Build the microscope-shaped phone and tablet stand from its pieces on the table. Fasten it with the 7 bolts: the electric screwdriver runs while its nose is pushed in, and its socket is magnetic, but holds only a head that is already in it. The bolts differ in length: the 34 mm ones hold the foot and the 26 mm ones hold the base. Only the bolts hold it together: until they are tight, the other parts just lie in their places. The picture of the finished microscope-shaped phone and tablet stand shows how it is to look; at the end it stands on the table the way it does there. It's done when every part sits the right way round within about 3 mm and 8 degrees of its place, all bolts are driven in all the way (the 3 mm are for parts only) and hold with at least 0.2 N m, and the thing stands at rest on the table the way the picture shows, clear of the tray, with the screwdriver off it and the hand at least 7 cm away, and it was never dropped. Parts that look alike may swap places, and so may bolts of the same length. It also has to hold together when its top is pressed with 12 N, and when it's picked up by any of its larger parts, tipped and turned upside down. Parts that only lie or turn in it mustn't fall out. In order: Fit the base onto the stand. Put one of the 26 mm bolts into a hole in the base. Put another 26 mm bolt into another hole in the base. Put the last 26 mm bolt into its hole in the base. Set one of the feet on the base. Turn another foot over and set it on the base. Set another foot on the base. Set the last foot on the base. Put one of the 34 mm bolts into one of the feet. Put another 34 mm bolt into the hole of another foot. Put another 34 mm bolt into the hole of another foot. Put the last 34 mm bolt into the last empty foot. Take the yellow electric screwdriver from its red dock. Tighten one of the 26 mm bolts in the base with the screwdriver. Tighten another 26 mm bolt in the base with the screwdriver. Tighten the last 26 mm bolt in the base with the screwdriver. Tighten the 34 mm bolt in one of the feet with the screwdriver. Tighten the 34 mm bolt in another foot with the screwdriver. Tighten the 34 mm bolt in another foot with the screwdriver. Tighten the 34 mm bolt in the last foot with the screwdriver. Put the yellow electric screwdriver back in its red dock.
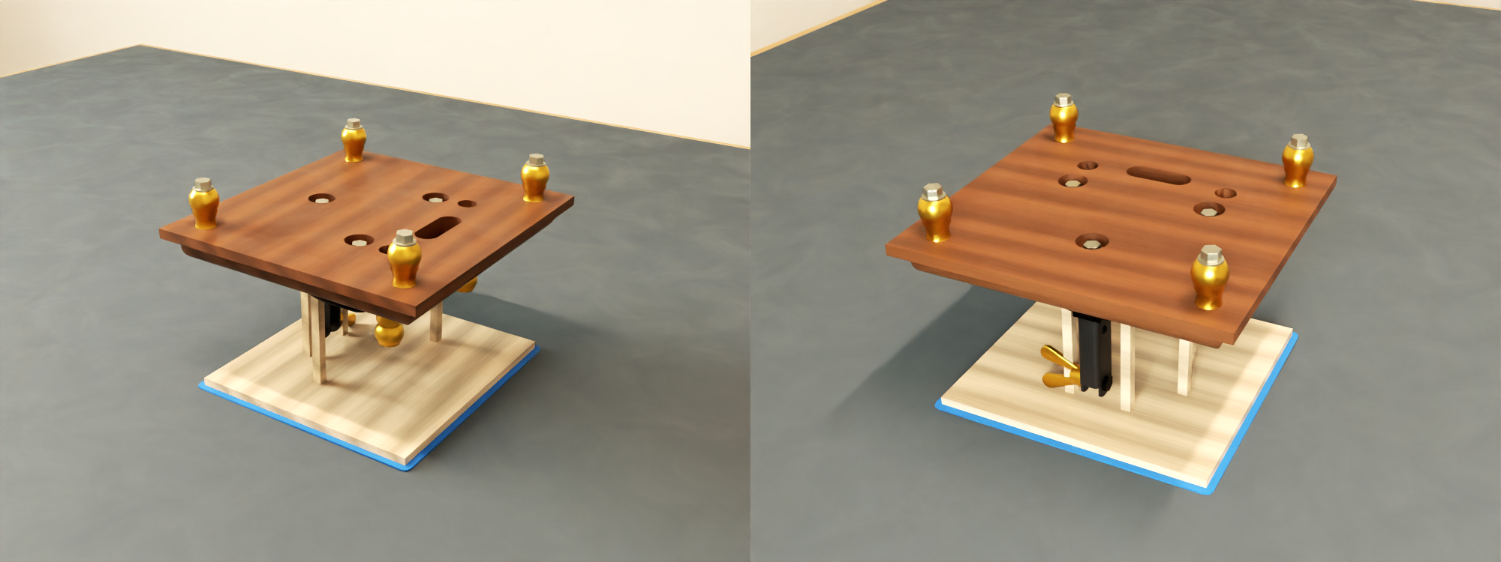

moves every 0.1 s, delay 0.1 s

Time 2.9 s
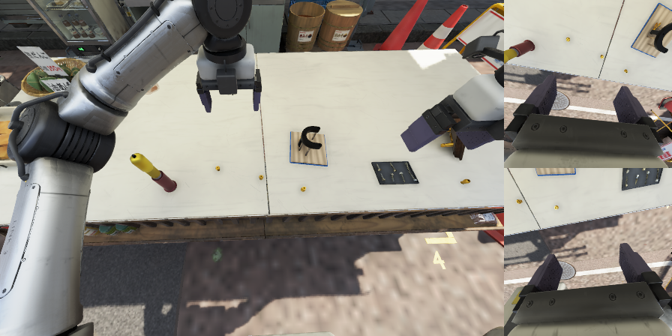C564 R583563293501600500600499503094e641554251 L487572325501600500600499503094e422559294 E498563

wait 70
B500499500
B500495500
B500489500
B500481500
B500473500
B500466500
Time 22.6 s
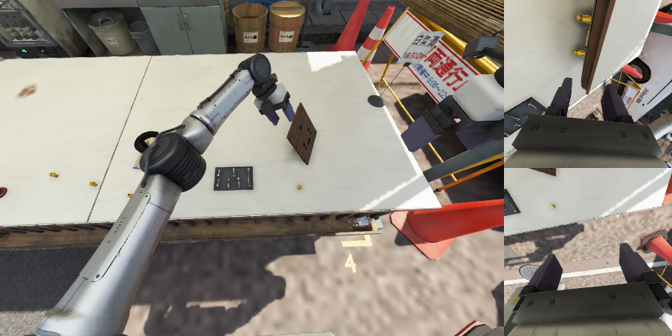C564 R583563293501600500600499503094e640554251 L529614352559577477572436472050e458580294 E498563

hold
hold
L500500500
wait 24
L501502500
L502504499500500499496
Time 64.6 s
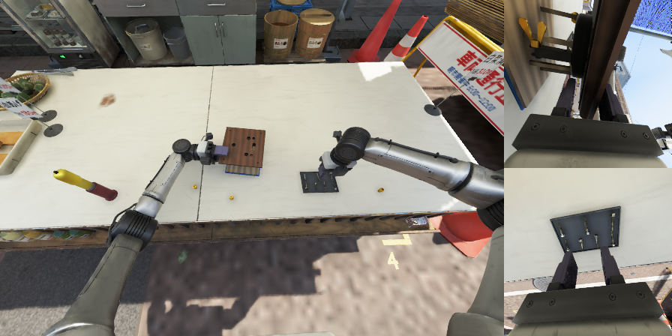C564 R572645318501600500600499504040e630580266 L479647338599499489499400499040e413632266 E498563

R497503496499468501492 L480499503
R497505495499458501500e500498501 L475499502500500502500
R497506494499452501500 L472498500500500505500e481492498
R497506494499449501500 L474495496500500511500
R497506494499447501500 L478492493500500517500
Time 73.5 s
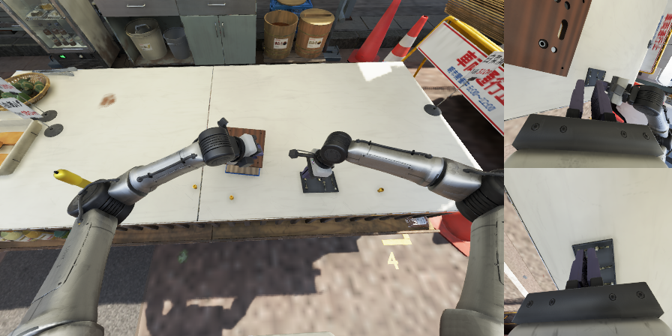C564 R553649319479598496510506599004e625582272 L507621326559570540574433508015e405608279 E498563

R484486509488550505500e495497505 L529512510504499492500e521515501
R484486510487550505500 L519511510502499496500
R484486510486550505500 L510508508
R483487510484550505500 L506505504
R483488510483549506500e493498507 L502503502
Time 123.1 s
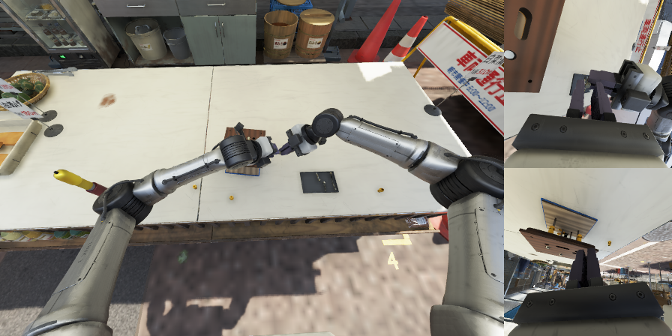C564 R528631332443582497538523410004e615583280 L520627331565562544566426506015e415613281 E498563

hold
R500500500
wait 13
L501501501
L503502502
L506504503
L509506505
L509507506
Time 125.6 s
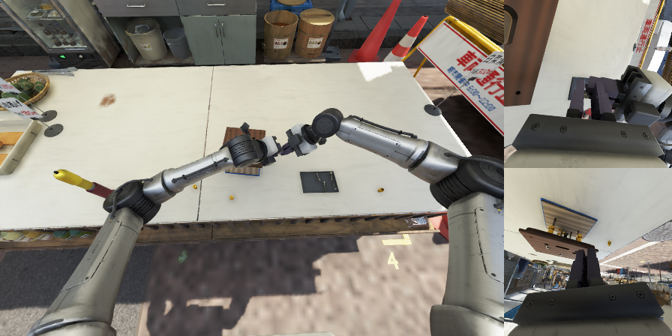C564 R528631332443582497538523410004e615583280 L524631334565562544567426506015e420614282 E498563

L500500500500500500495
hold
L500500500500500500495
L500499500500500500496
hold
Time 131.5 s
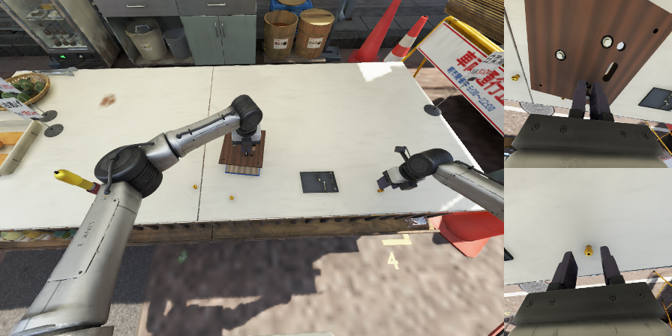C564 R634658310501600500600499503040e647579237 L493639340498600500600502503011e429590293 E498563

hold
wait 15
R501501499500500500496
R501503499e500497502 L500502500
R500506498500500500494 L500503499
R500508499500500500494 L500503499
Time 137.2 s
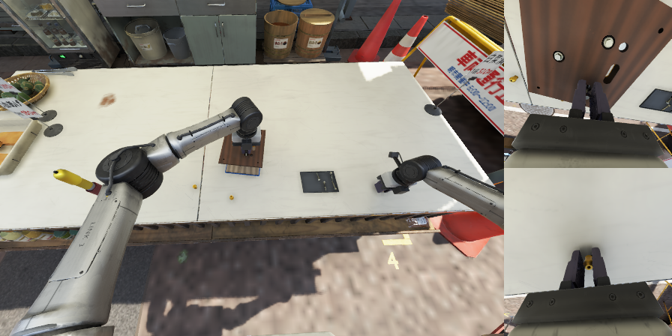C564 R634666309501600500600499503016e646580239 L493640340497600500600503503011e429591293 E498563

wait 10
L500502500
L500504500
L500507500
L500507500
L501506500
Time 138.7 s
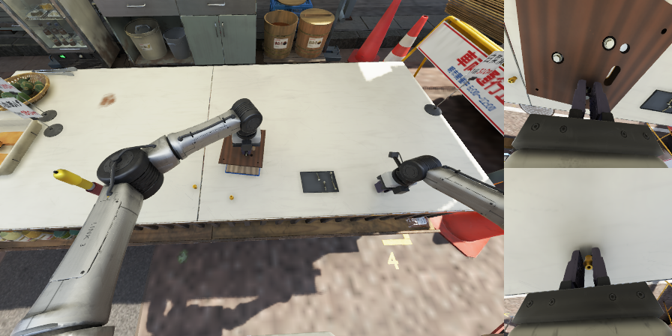C564 R634666309501600500600499503016e646580239 L493642340498600500600502503011e429592293 E498563

L501505500
L500504500
L500503499500500500515
L500501499500500500506
hold
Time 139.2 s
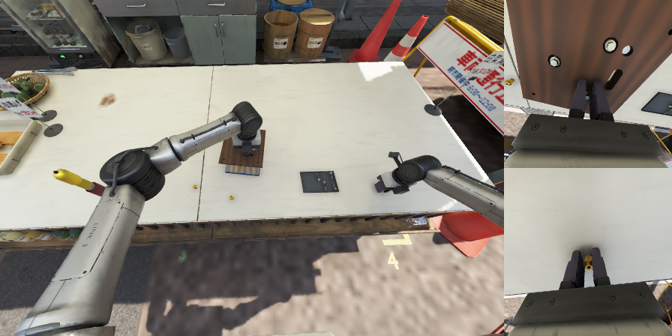C564 R634666309501600500600499503016e646580239 L493644340497600500600503503011e430593292 E498563

hold
hold
hold
hold
hold
hold
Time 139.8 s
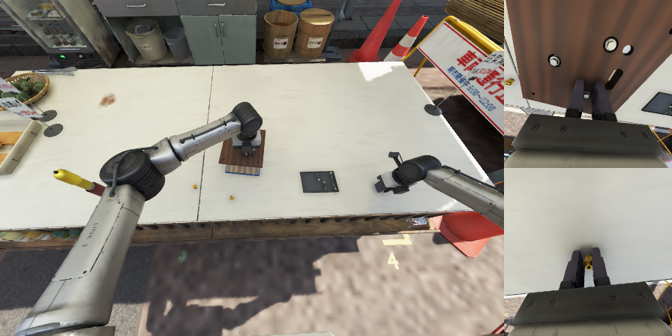C564 R634666309501600500600499503016e646580239 L493644340497600500600503503017e430593292 E498563

hold
hold
hold
hold
hold
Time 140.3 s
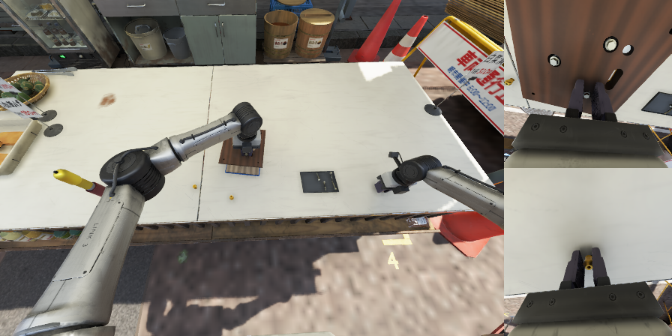C564 R634666309501600500600499503016e646580239 L493644340497600500600503503017e430593292 E498563

hold
hold
hold
hold
hold
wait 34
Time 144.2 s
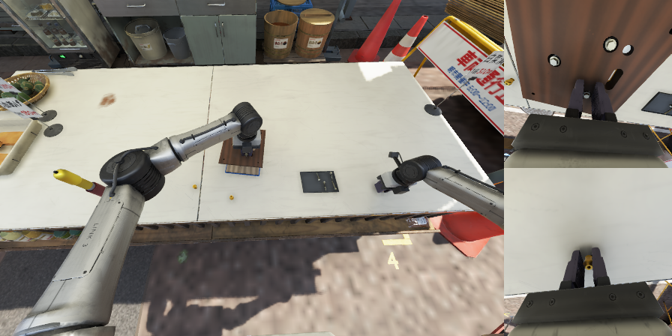C564 R634666309501600500600499503016e646580239 L493644340497600500600503503017e430593292 E498563

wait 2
R500498500 L500499500
R500495500 L500496500500500500509
R499489500 L499491498e496493501
R497484501 L497487494500500500519
R491480505 L494486486
R483480508 L492488478500500499521
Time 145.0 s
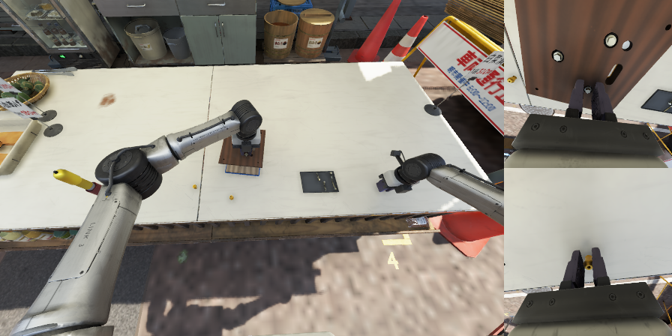C564 R633661309501600500600499503016e647579238 L492640338497600500600503503024e426591292 E498563

R472482512 L488493471
R464485516 L485499465
R459487518 L484506463
R457488519 L484511463499500499500e471508488
R457488519 L485518464
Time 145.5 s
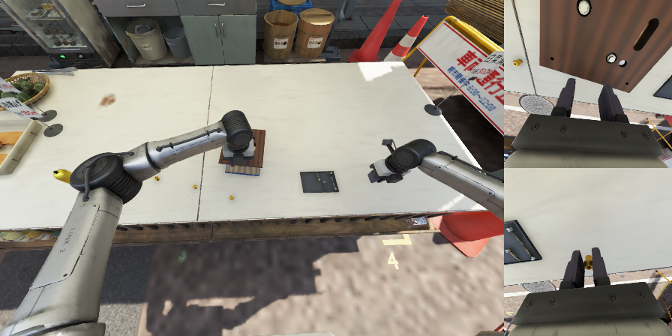C564 R616652316501600500600499503016e643579247 L485639321498600501600502503040e412594288 E498563

R457488519e485499528 L486523467500500499500
R458488519 L488528471500500499500
R458487519 L489530475
R457487519 L492529481
R457488519 L495526487
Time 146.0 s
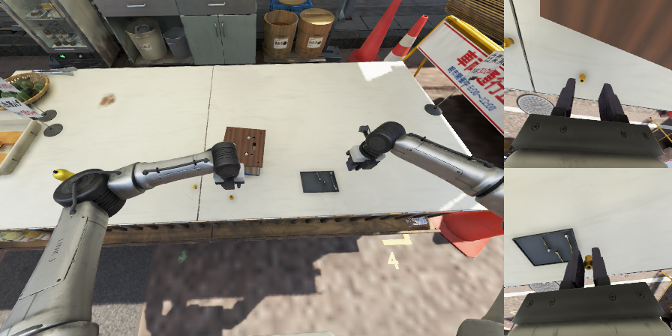C564 R594645327501600500600499503016e634579262 L479653306500600500600500503040e402602281 E498563

R457488520 L497519493500500499500
R457487520e473496530 L498511498
R456487520 L499505500
R456489520
R456490520
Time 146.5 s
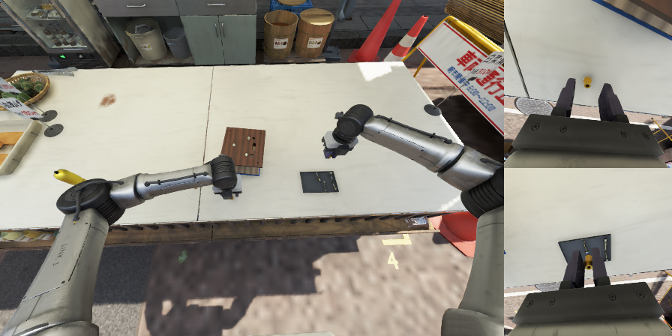C564 R573640336501600500600499503016e623579275 L477660303501600500600499503040e401605279 E498563

R457489520
R456489520
R456490520e462495524
R457492520
R457493520
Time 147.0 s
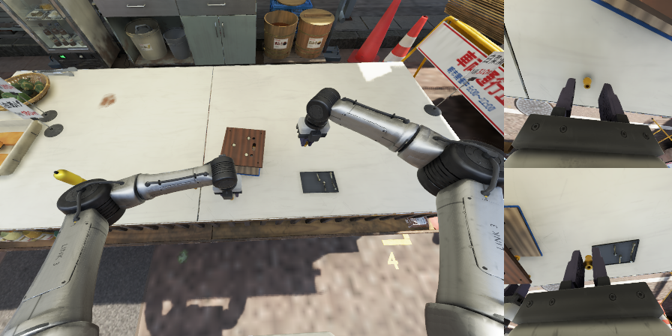C564 R550634346501600500600499503016e605578288 L477660303501600500600499503040e401605279 E498563

R456494519
R455495519
R456497519
R456498519e448498512
R460501518
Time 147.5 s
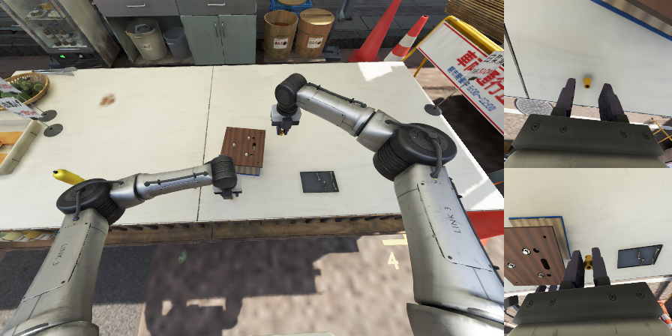C564 R527631357501600500600499503016e581577298 L478660303501600500600499503040e401605279 E498563

R464505516
R474511511
R484514507
R494513504
R498509502 L501500500
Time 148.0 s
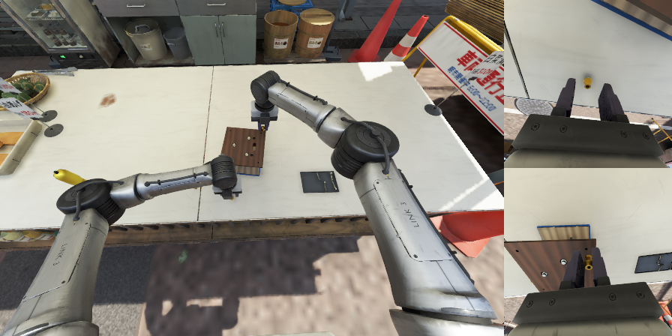C564 R511636364501600500600499503016e558580300 L477660303501600500600499503040e401605279 E498563

R500505501
R500502500
hold
hold
hold
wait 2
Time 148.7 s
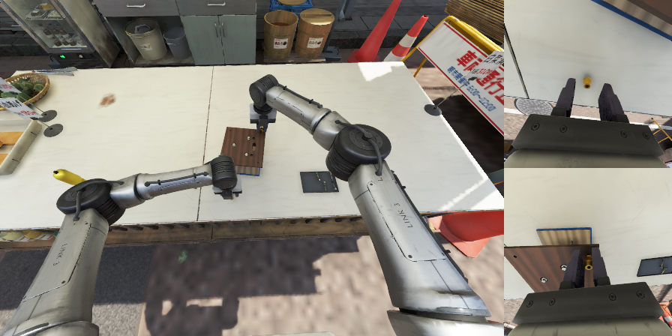C564 R511637364501600500600499503016e557581300 L478660303501600500600499503040e401605279 E498563

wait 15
R500501500 L500501500500500500493
R500502500499500500500 L500504500
R500503500 L501507499
R499504500499500501500 L501510498
R500504500 L500512498500500500493
R500503500 L500513499
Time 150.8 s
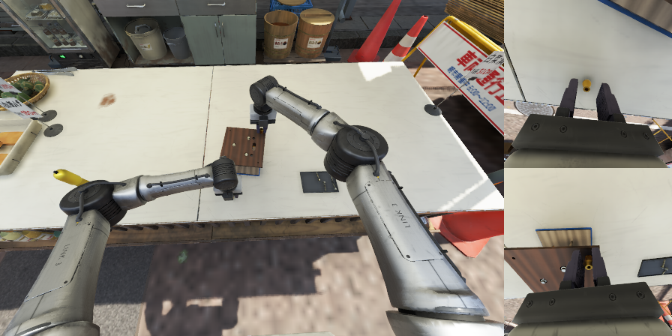C564 R510639364500600499600500503016e556582300 L478664303501600500600499503026e402607278 E498563

R500502500 L500511500
L500507500
L499504500
hold
L500501500
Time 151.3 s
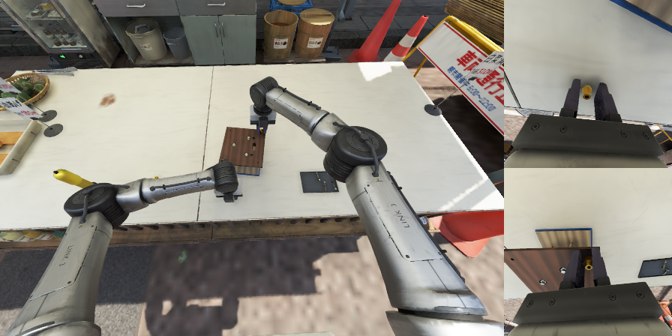C564 R510640364500600499600500503016e556582299 L478667303501600500600499503026e402609277 E498563

R500500500500500500515 L500500500500500500494
R500500500500500500509
hold
L500500500
hold
L500500500500500500494
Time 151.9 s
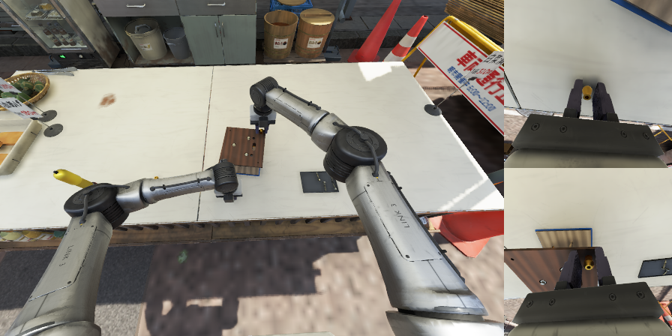C564 R511640364500600499600500503025e556582299 L478667303501600500600499503020e402609277 E498563

hold
L500500500500500500495
hold
L500501500500500500495
hold
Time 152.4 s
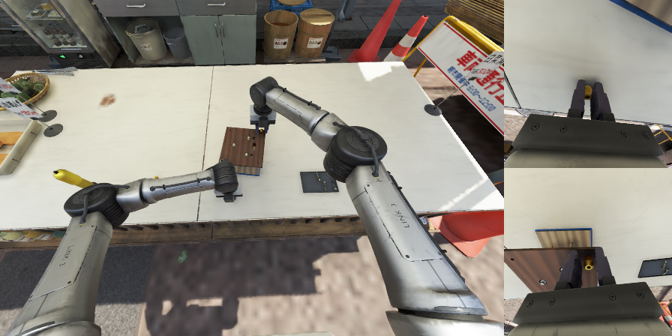C564 R510640364500600499600500503025e556582299 L478667303501600500600499503013e402609277 E498563

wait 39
R500499500 L500499500
R500496500 L500496500
R499491499499500501500 L500490500e498492503
R496484496499500505500 L499482502500500498500
R492480492500500511500 L497475505500500494500
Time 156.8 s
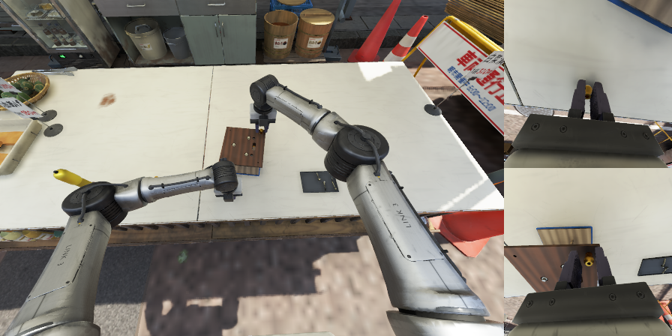C564 R510636364497600498600503503025e558581300 L478663303502600501600498503012e401606278 E498563

R487477486500500518500e535496500 L495470508500500487500
R482476480499500524500 L493466511501500480500
R478475477498500529500 L490465515501500474500
R476476475498500531500 L488463517501500470500
R475475475498500532500 L488462517501500469500
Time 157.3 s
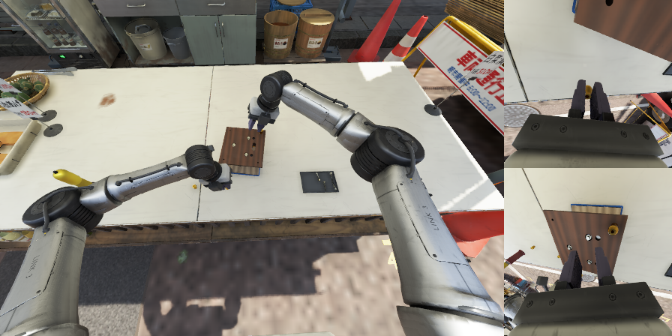C564 R500624354456590497590544503025e577584298 L475646309538592501592462503012e386603270 E498563

R475474475498500533500 L488461517502500468500
R476475475498500532500e523528487 L489461518502500468500
R477475475499500532500 L488460518502500467500
R476476475499500532500 L487460518501500467500
R475478475498500532500 L485459519501499467500
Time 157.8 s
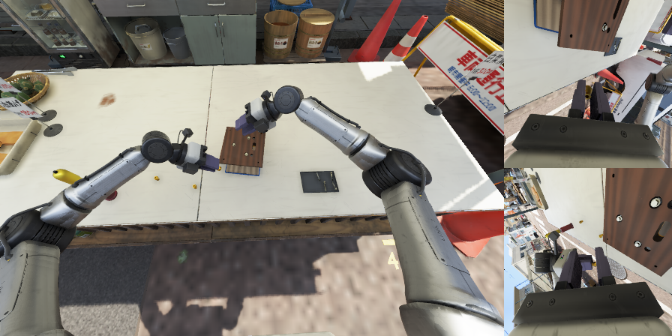C564 R489612342418557496557582502025e586595292 L470627317579561503561421501012e376604260 E498563

R473480476498500531500 L484459520501500467500
R473482478499501530500 L483462519502500468500e506519492
R473486481499501526500 L484467518502500471500
R473490485499500520500 L486474516501500477500
R474494490499500513500 L490484512500500484500
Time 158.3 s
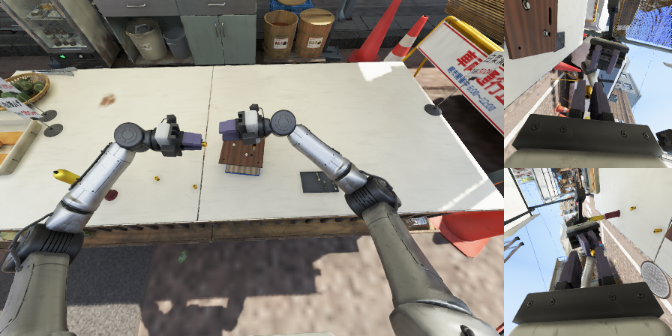C564 R475603331401510496510599500025e583616284 L463606327599511505512401499012e377613254 E498563

R478497496500500507500 L494491508500500490500
R485499498500500503500e488502501
R491500499
hold
R499501500
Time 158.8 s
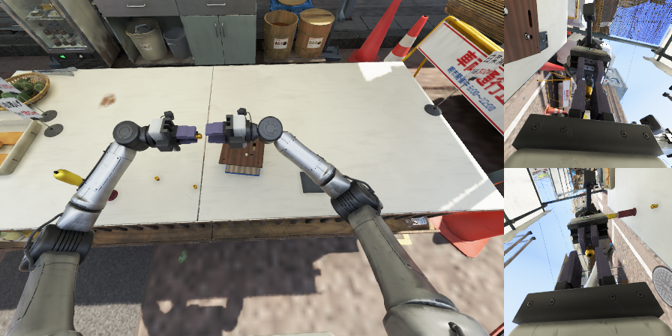C564 R467602329400501496501600499025e574621283 L461603330600499504499400499012e380617254 E498563

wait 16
R499500500
R497500500
R494501500
R491501499
R489501499
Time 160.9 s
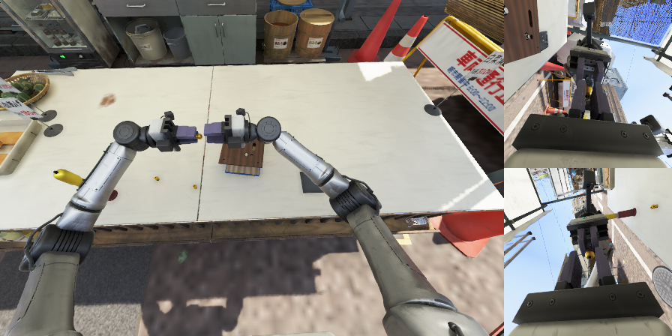C564 R465602329400501496501600499025e573621283 L461603330600499504500400499012e380617254 E498563

R489501499
R491501500
R494500500
R497499499
hold
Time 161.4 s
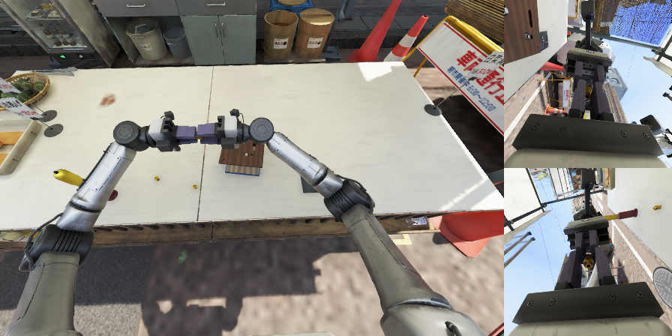C564 R460602329400501496501600499025e569621284 L461603330600499504500400499012e380617254 E498563

R500500500
R500500501500500500494
R500500500
hold
hold
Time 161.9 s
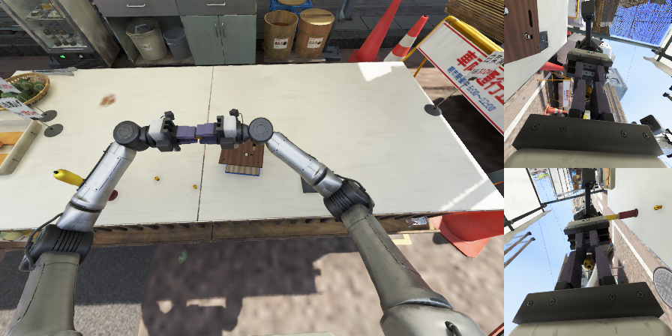C564 R460602329400501496501600499020e569621284 L461603330600499504500400499012e380617254 E498563

R500500500500500500494
hold
R500500500500500500494
hold
R500500500500500500494
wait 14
L500500500500500500514
L500500500500500500512
hold
hold
hold
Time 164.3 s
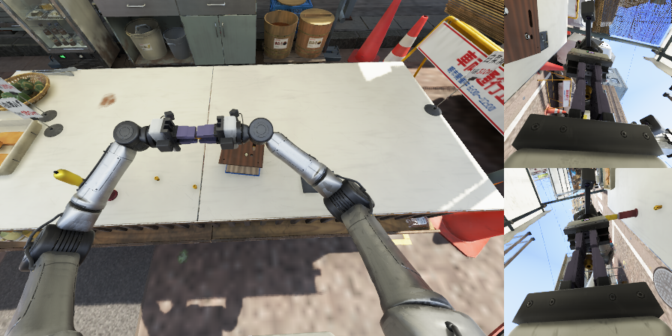C564 R460602329400501496501600499016e569621284 L461603330600499504500400499020e380617254 E498563

hold
R502500500 L499500500
R505500501 L496500500
R510501501500500497500 L491501499500500501506
R515503500500500493500 L486504497500500505500
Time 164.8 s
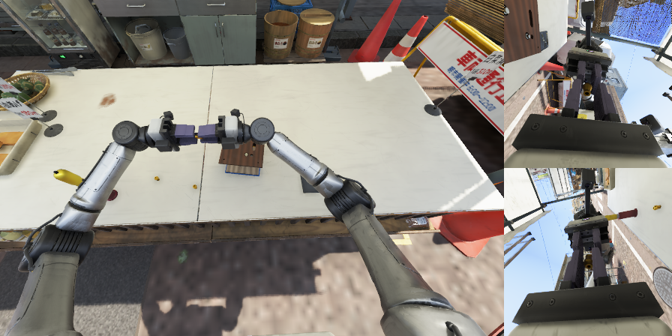C564 R462602329400501496501600499016e570621284 L460603330600500504500400499024e380617254 E498563

R521505500501500487500 L483510495499500510513
R525509500501499480500 L483517493499500516500
R528512501501499474500e532456515 L485525492499500522516
R529516501501500471500 L487531491499500527500
R529518501501500470500 L490535491499500529500
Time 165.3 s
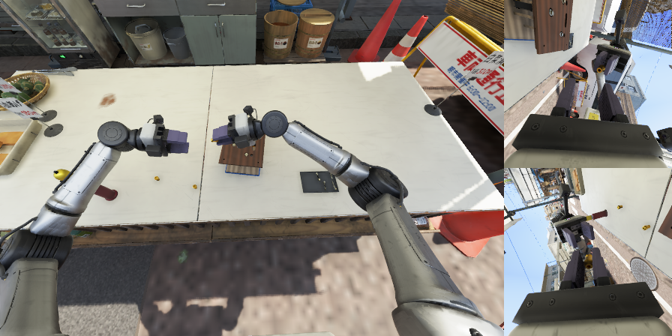C564 R474607329406534495534594501016e583609288 L451612327596526505526404500040e373610251 E498563

R528520500501500469500 L492537490499500530500
R527521500501500469500 L493537490498500531500
R527521501501499469500e501464509 L494536491498500531500
R527522501501499469500 L494535492499500530500
R527522500501500469500 L494535492499500530500
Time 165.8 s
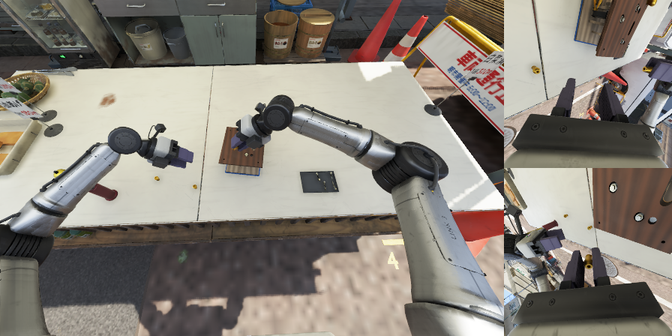C564 R489617329438578496578563502016e589589293 L446632322569573503573431502040e369602252 E498563

R526523499501500469500 L494535491498500530500e507492514
R527522499501500469500 L494534491498500529500
R526522500502500470500 L493532492499501528500
R522523500501499474500 L493531492499501527500
R516522499501499480500 L495529492499500523500
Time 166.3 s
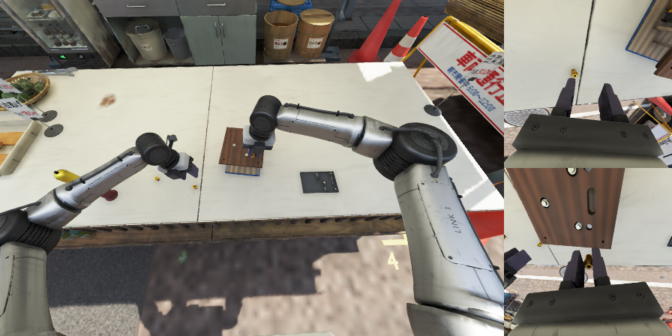C564 R504630329491600499600509503016e581576297 L440652317518598501598481503040e374600260 E498563

R510521499500500487500 L496524494499500517500
R505517500500500493500 L497519496499500511500
R502512500e497502501 L499512498
R500507501 L500507499500500502500e501501502
L500502500
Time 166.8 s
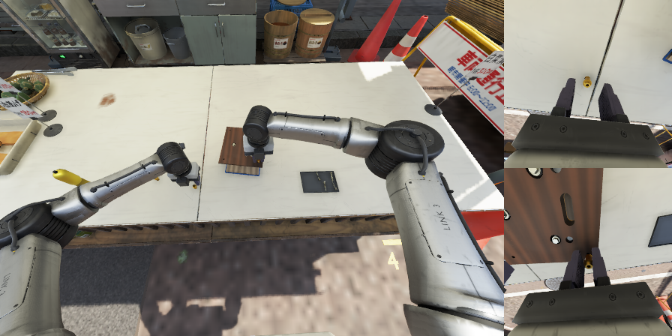C564 R507637329504600499600496504016e578576298 L439659315501600500600499503040e378601263 E498563

hold
hold
hold
hold
hold
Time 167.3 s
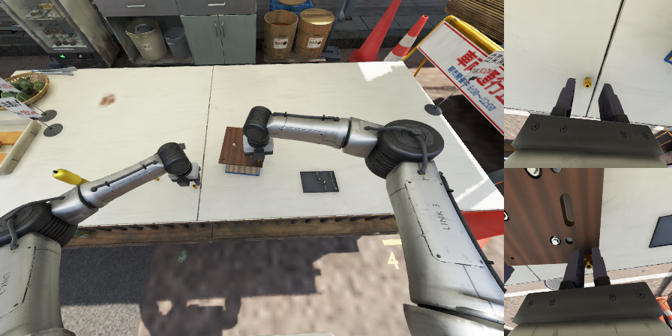C564 R506637329504600499600496504016e578576298 L439660315500600500600500503040e378601263 E498563

hold
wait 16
L500500500500500500495
R500501500500500501500 L500502500
R500502500499500502500 L500504499500500500494
R500503499499500503500 L501507499500500500494
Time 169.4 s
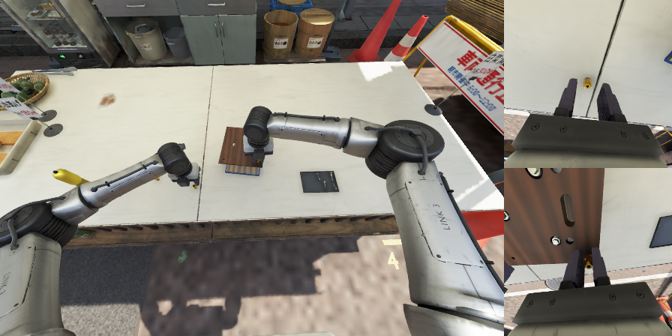C564 R506638329503600498600497504016e578577298 L439660315500600500600500503034e378602263 E498563

R500504500499500503500 L501510499
R500503500 L501512499500500500496
R500502500 L500512499
L500511499
R500501500 L500509500
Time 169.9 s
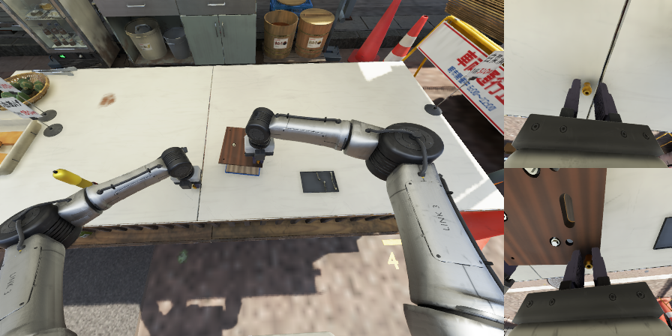C564 R506639329500600497600500504016e579578298 L439665314500600500600500503026e379604263 E498563

L500507500
L500505500
hold
hold
R500501500500500500515 L500500500500500500494
R500501500500500500509
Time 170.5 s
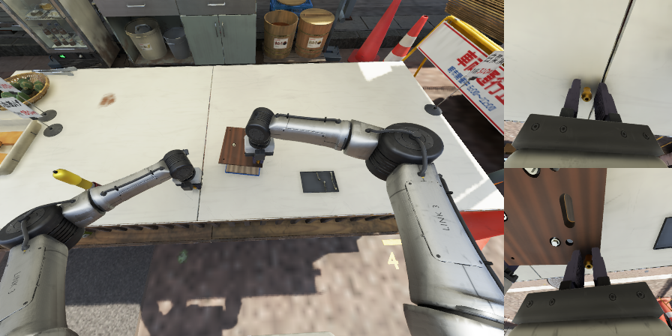C564 R506639329500600497600500504016e579578298 L439668314500600500600500503026e379605262 E498563

hold
hold
hold
L500500500500500500494
hold
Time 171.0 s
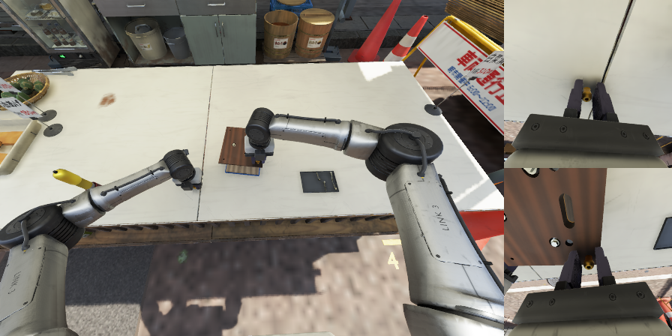C564 R506639329500600497600500504025e579578298 L439668314500600500600500503017e379605262 E498563

L500500500500500500494
hold
L500500500500500500494
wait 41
R500499500 L500498500
R500496500 L500495500
R500491500 L500488501
R500486500 L500481501
R500480500 L500474501
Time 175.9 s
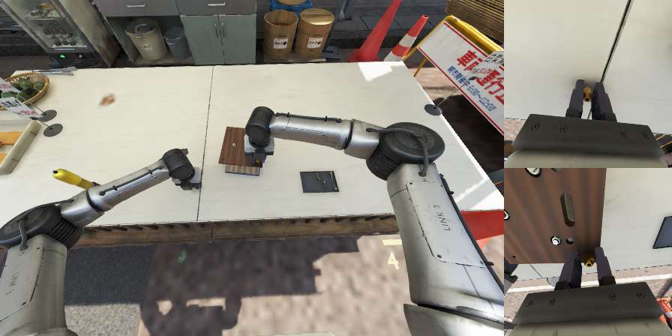C564 R506637329500600497600500504025e579577298 L439665314500600500600500503016e379603263 E498563

R500475500 L500468500
R499474500 L500465500
R499476500 L500466500
R500481500 L500473500
R500487500 L500481500
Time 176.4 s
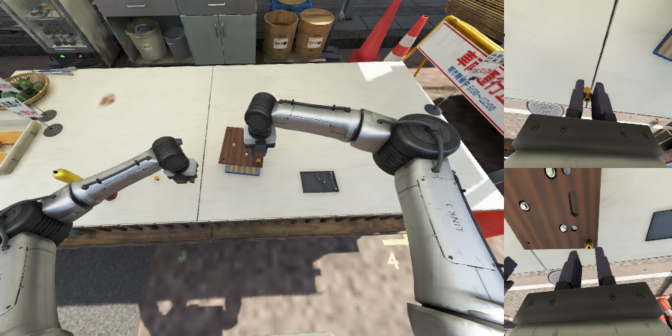C564 R506624329500600497600500504025e580571298 L439648314500600500600500503016e377597264 E498563

R500493500 L500489500
hold
hold
hold
hold
hold
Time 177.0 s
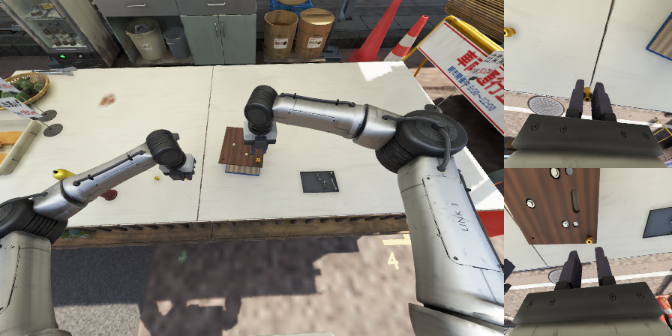C564 R506622329500600497600500504025e580570298 L439644314500600500600500503016e376596264 E498563

B500496500
B500485500
B500469500
B500456500
L507501500 B500453500
B500459500
